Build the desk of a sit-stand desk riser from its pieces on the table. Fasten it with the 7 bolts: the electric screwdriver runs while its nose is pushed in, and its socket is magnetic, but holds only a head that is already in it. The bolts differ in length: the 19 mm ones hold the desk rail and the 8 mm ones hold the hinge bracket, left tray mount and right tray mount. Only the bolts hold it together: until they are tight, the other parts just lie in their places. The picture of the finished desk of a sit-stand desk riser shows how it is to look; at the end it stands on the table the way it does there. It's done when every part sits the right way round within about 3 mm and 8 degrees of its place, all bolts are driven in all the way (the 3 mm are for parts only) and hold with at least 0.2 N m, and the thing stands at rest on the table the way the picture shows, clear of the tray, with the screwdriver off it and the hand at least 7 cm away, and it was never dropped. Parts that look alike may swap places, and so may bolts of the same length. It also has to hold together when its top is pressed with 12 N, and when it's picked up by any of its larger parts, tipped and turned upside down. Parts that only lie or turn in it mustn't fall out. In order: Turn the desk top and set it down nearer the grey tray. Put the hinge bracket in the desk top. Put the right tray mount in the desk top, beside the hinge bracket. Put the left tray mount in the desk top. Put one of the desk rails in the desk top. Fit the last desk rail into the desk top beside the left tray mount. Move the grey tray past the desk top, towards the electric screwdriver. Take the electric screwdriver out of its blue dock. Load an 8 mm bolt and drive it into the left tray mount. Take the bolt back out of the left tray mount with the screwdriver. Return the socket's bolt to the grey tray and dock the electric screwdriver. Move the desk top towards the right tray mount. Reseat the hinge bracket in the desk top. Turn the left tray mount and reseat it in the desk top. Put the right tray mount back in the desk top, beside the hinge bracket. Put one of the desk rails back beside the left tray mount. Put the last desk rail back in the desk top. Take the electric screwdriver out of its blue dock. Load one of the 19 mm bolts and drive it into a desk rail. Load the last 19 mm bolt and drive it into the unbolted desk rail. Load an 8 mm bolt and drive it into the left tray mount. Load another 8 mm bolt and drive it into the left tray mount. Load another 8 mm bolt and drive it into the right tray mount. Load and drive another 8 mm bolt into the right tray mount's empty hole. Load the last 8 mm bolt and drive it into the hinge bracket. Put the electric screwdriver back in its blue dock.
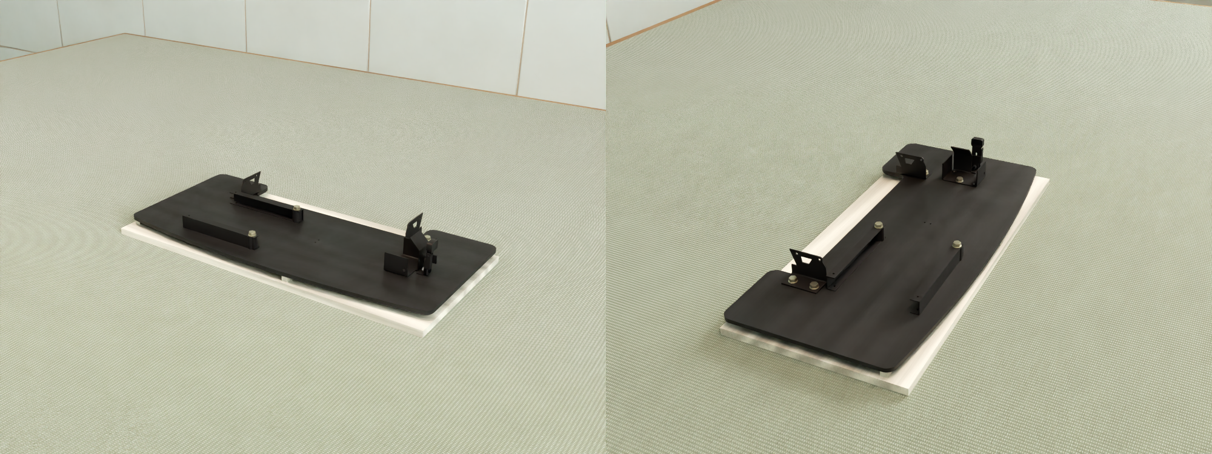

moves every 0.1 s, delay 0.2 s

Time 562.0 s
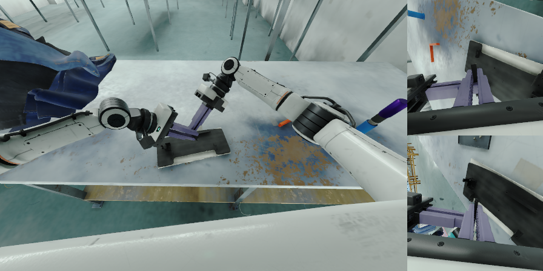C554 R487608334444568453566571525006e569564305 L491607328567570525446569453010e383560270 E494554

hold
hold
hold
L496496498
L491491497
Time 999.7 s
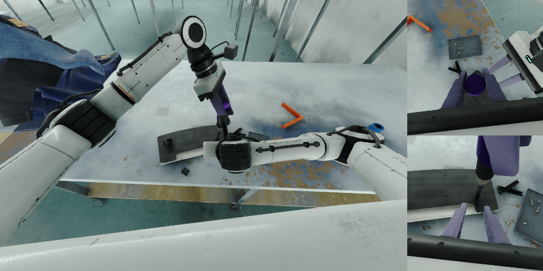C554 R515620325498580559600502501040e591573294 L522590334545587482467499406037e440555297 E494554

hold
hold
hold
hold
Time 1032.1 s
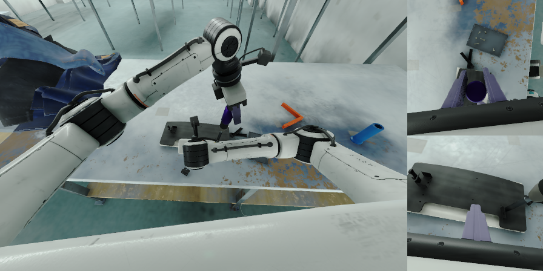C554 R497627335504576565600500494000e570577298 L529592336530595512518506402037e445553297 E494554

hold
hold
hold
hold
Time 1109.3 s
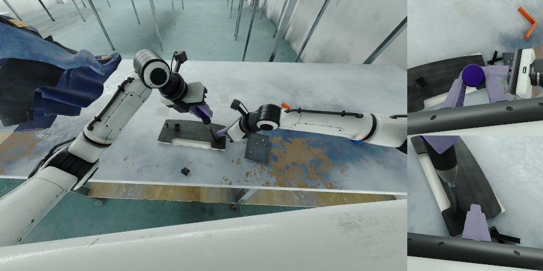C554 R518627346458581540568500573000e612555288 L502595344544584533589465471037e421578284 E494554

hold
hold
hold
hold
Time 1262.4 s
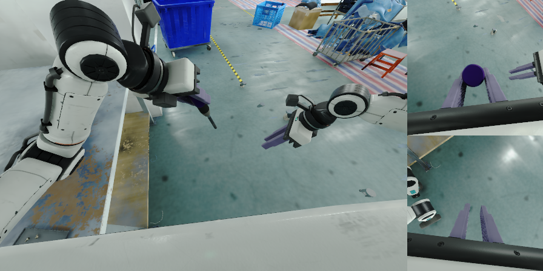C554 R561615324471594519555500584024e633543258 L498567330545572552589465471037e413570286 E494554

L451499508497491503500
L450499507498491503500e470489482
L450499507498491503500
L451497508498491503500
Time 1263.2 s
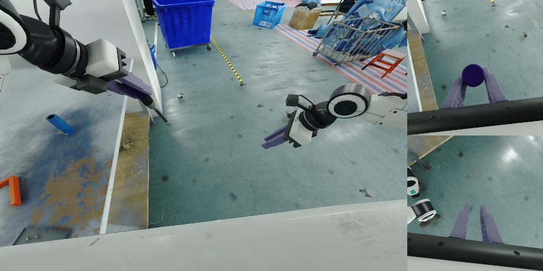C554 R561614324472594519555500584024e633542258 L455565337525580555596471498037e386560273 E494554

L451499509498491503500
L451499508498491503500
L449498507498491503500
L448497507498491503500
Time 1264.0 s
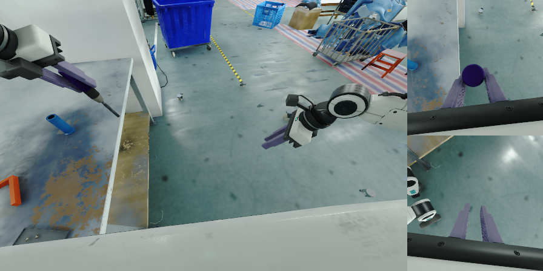C554 R561614324472594519555500584024e633542258 L407565346502585552594481527037e375554260 E494554

L450496508498491503500
L450497508498491503500
L451498508498491503500
L451499508498492504500
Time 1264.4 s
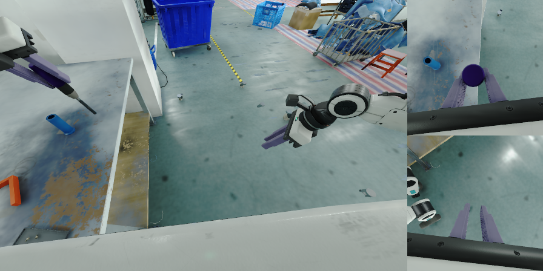C554 R561614324472594519555500584024e633542258 L384564349491587548590487541037e373550260 E494554

L451499508498492504500
L449498508498491503500
L450497508499491503500
L452497507499491504500
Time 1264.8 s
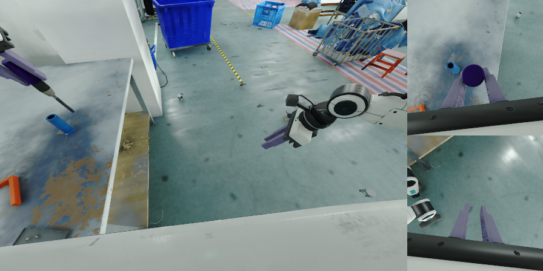C554 R561614324472594519555500584024e633542258 L362564353482588543585492552037e374546262 E494554

L456499507498492504500
L461503507498493503500
L476509505500496503500
L491513502
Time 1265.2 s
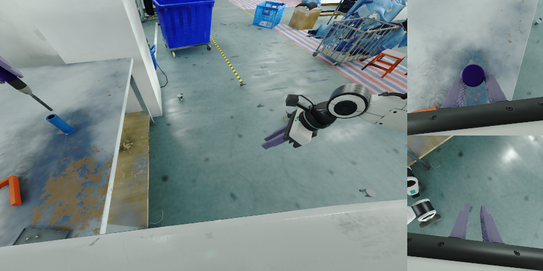C554 R561614324472594519555500584024e633542258 L341564356473589537578497563037e378540269 E494554

L499510500
L501503500500500500500
hold
hold
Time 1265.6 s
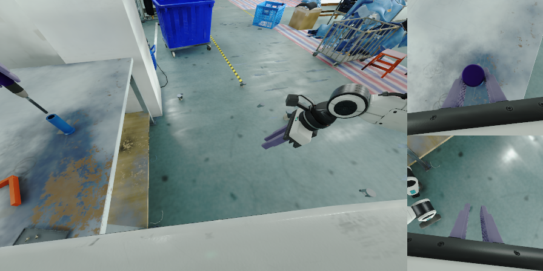C554 R561614324472594519555500584024e633542258 L334569357469588536575500566037e379540270 E494554

hold
hold
hold
L501498500
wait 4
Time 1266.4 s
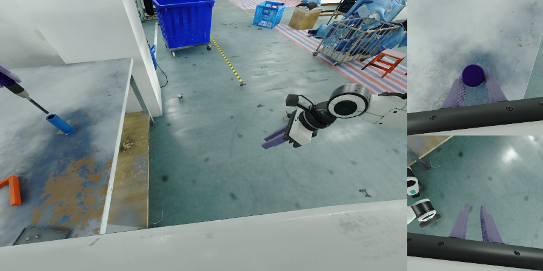C554 R561614324472594519555500584024e633542258 L334569357469588535575500566037e379540270 E494554

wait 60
L500501500
L500505499
L500508498e495504493
Re500500500 L500509497501500500500
L500509497e496506494
L501509499
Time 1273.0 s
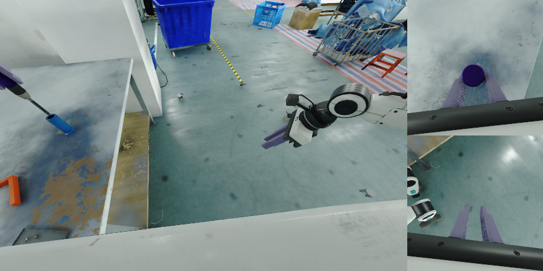C554 R561613324472594519555500584024e633542258 L334570357469588535575500566037e378540269 E494554

L500513499
L499512500
L500511499
L501511499
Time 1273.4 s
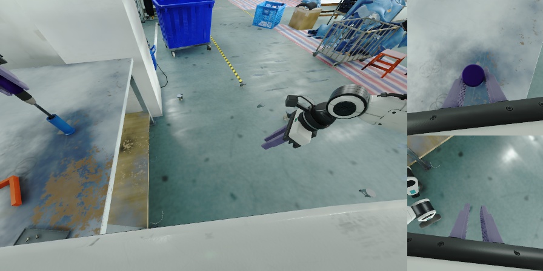C554 R561615324472594519555500584024e633542258 L334576356469588536575499566037e376544266 E494554

L501511500
L501511501
L500513500
L500516500
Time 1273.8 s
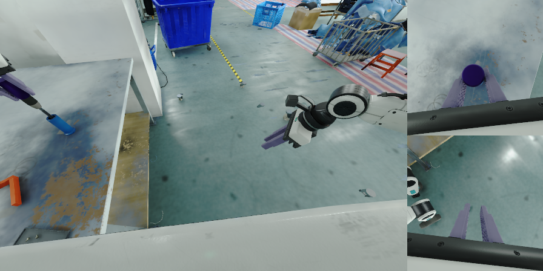C554 R561615324472594519555500584024e633542258 L334581356469588536575499566037e376547265 E494554

L500519499
L500520500
L500517500
L501512499
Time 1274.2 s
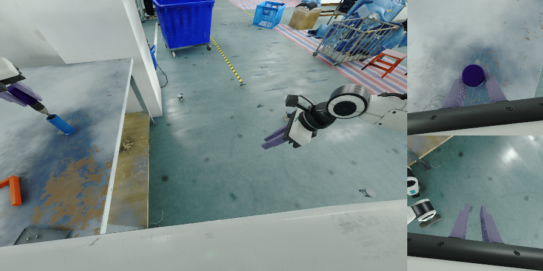C554 R561615324472594519555500584024e633542258 L334590357470588536575499566037e376551264 E494554

L501508499
L500507499
L500505500
L501502500
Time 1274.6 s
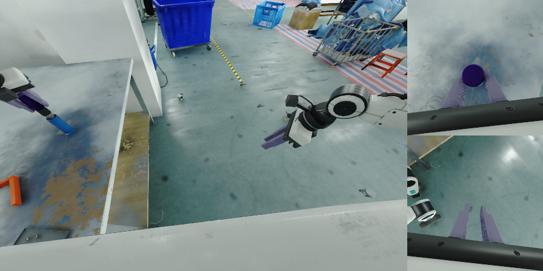C554 R561615324472594519555500584024e633542258 L334596357469588536575499566037e376553262 E494554

L501500500
hold
hold
hold
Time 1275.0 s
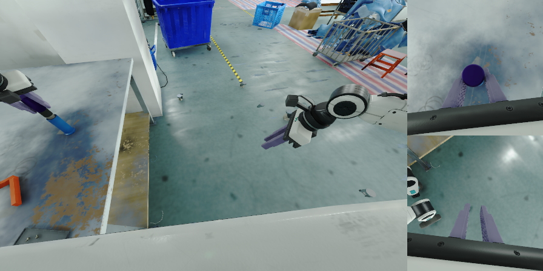C554 R561615324472594519555500584024e633542258 L334598357469588536575499566037e376554262 E494554

hold
hold
L501500500500500499529
hold
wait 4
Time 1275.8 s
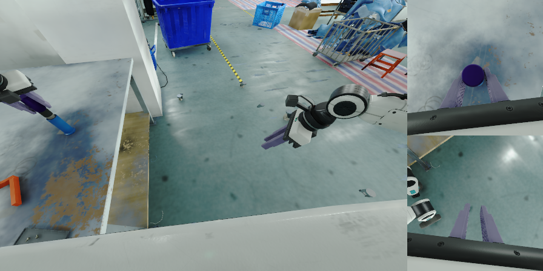C554 R561615324472594519555500584024e633542258 L334598357470588536575499566041e376554262 E494554

L500499499
L502493497
L504485494
L507476491
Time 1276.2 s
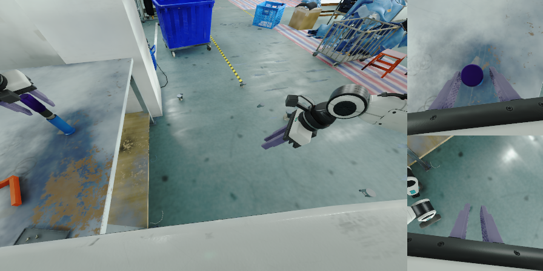C554 R561615324472594519555500584024e633542258 L335597356470588536575499566066e376554262 E494554

L510470489
L511468488
L509472489
L507479492
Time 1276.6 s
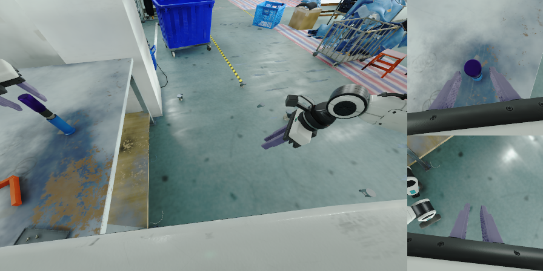C554 R561615324472594519555500584024e633542258 L338586352470588536575499566066e373552259 E494554

L505487494
L502494497
hold
hold
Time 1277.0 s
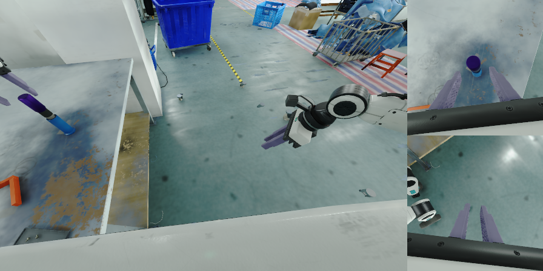C554 R561615324472594519555500584024e633542258 L341578349470588536575499566066e372550257 E494554

hold
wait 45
L500497500
L500492500e499494501
L500488500
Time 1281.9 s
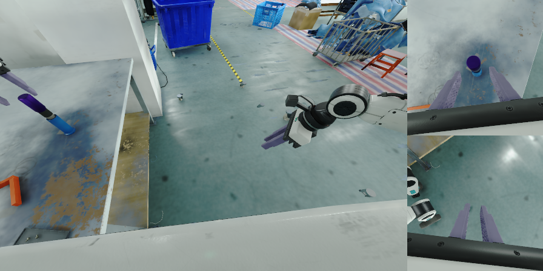C554 R561615324472594519555500584024e633542258 L341578349470588536575499566066e372549257 E494554

L500488499
L501491500
hold
hold
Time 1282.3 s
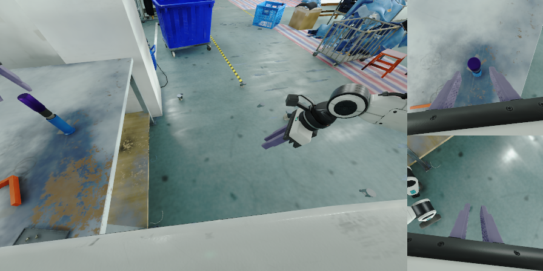C554 R561614324472594519555500584024e633542258 L341573349470588536575499566066e372547258 E494554

hold
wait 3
R499500501 L499500498 B500500504
R496500502500499500500 L496500494500499500500 B500500510
R493500504500498500500 L491500490500498500500 B500500516
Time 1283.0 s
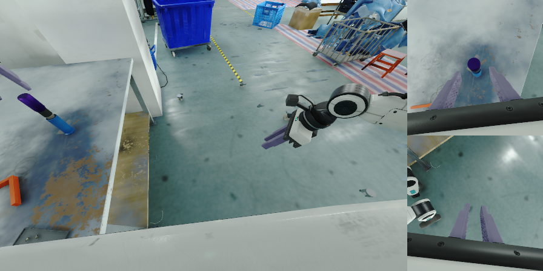C554 R561614324472594519555500584024e633542258 L341572349470588536575499566066e372546259 E494554

R491500504500498500500 L489500487500498500500 B500500521
R490500505500498500500 L488500486500498500500 B500500527
R490499505500497500500 L489500485500497500500 B500500533
R490499505500497500500 L489500485500497500500 B500500538
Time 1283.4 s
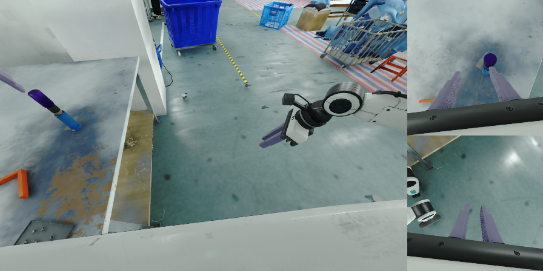C554 R558615325471594518553500585024e632544261 L338572345469588535574499568066e370546255 E494554

R490500504500498500500 L489500485500498500500 B500500543
R491500504500498500500 L490500486500498500500 B500500548
R491500504500498500500 L490500486500497500500 B500500553
R491500504500498500500 L491501487 B500500558
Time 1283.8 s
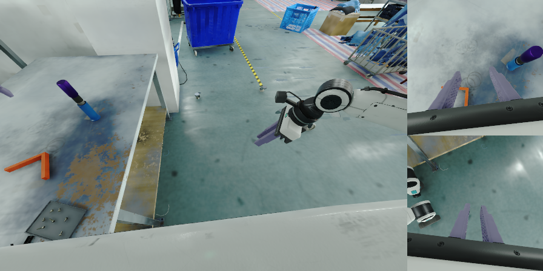C554 R554614327470594517550500587024e630546266 L333572338467588534571499570066e368546250 E494554

R491500504500497500500 L491500487499498499500 B500500562
R492500503 L492500488499498500500 B500500566
R493500503501498500500 L493500489500498500500 B500500569
R494500502 L494500489 B500500572
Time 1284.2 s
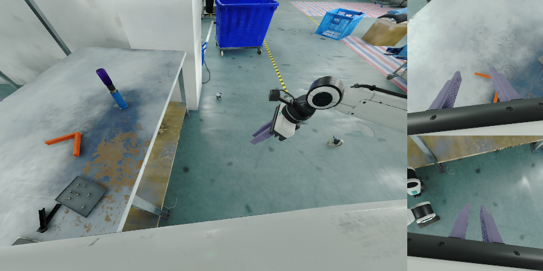C554 R550614329470594516546500589024e627547270 L329572333466588533568499573066e366546245 E494554

R494500502500499500500 L494500490500498500500 B500500575
R494500502500499500500 L495500492 B500500578
R495500502500499500500 L495500493500499500500 B500500580
R496500502500499500500 L496499493500499500500 B500500581
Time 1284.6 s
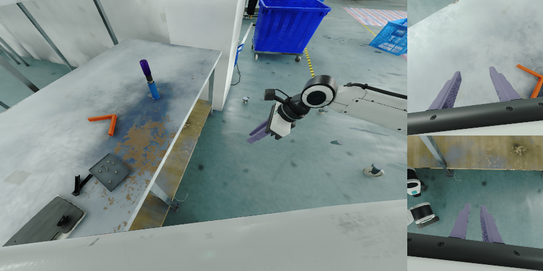C554 R548614330469594516544500590024e624548276 L326572328466588532567499574066e364545237 E494554

R497500501 L497500494e498495494 B500500582
R498500501500499500500 L497500496 B500500583
R498499501 L498500497500499500500 B500500584
L499500497 B500500584
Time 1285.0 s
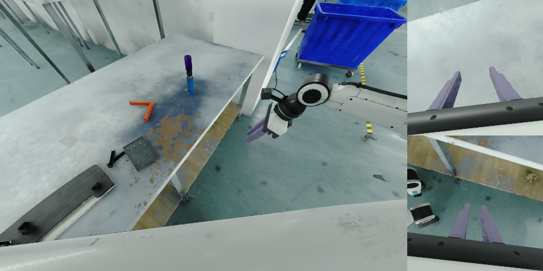C554 R545615331469594515543500590024e625549274 L324572325465588531565499576066e364544237 E494554

R499500500 B500500583
L500500500 B500500582
R501500499 L501500502 B500500581
R502500499 L502500503 B500500580
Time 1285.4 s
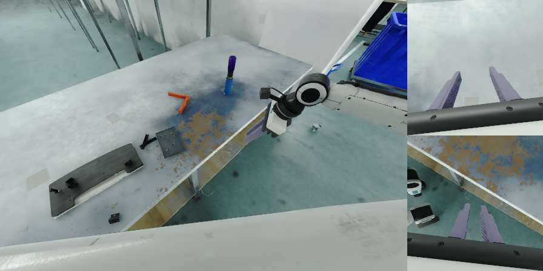C554 R545615331469594514542500591024e624549275 L323572324465588531565499576066e364543236 E494554

R503500499501501500500 L502500503 B500500578
R503500499 L503500505500501500500 B500500575
R504500499500501500500 L504500507 B500500571
R506500498500501500500 L505500508500501500500 B500500568
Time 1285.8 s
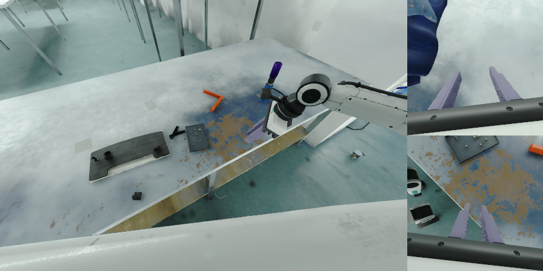C554 R545615331469594515543500590024e625549274 L324572325465588531565499576066e364543238 E494554

R506500498500502500500 L506500508499502500500 B500500565
R505500498 L506500508 B500500562
R506500497500501500500 L506500510500502500500 B500500557
R508500497500502500500 L507500511 B500500552
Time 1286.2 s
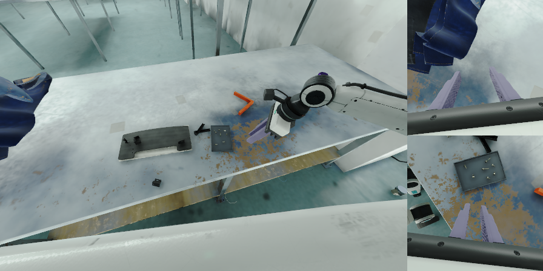C554 R547615330469594515545500590024e626548272 L326572328466588532567499575066e365544241 E494554

R508500497500502500500 L508500512500502500500 B500500547
R508500497500502500500 L508500512500502500500 B500500543
R508500496500502500500 L509500513500502500500 B500500538
R509500496500502500500 L509500513500502500500 B500500532
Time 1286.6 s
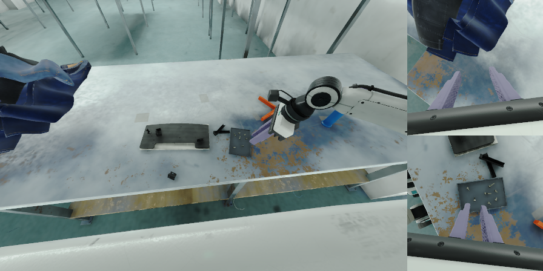C554 R550615329470594516546500589024e627547272 L329572332467588533568499573066e366545243 E494554

R510500496500503500500 L511500514500502500500 B500500526
R510500495500503500500 L511499515500503501500 B500500520
R510500495500502500500 L511500515500503501500 B500500515
R510500495500502500500 L511500515500502500500 B500500509
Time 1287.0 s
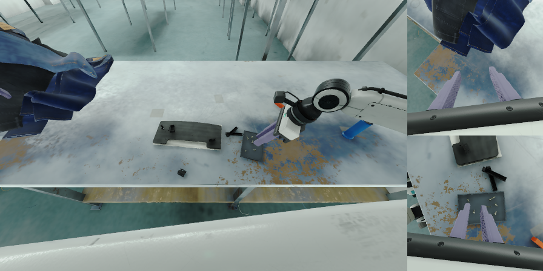C554 R554615327470594517549500587024e629546267 L333572338468589534571499571066e368546249 E494554

R510500495500503500500 L511500515500502500500
R509500495500503500500 L512500514500503500500
R507500496 L509500511
R504500498 L504500506
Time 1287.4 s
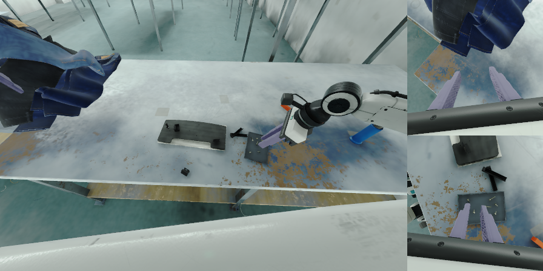C554 R559615325471594518553500585024e632544261 L338572345469588535574499567066e371546256 E494554

hold
R501500500500501500500 L501500501
hold
hold
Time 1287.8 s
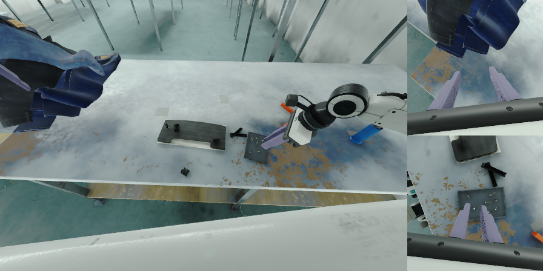C554 R561615324472594519554500584024e633543259 L341572348470588535575499566066e372546258 E494554

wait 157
R500500500500500500510
R494500502500499499500
R485501506499498498529
R474502511499496497500
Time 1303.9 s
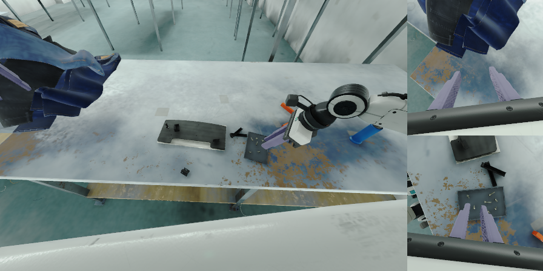C554 R561615324472594519555500583024e633543258 L341572349470588536575499566066e372546259 E494554

R465503514498494495525
R460503516498493495500
R458503518498493495520
R458503518498493494500
